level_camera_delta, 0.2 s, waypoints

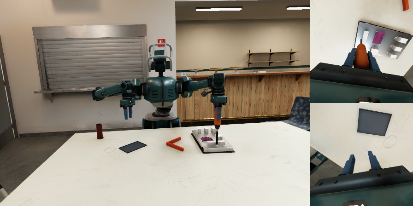R -186 295 1156, 0 100 0, -44 0 -90, 40. L 338 264 970, -1 100 0, -1 0 100, 34. Base. Camera 467, -1 18 98, 100 4 0

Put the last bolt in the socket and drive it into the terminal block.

R499501501 L502500502499500500466 B500500500
